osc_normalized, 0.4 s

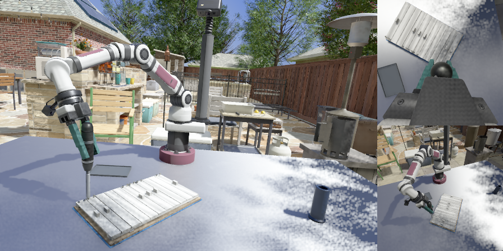R 451 -218 165, 13 41 -90, 95 -30 0, 31. Camera 1064 57 396, -98 -1 -21, -3 100 7

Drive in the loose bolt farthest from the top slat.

[0.000, 0.001, -0.051, 0.000, 0.000, 0.000, 1.00]
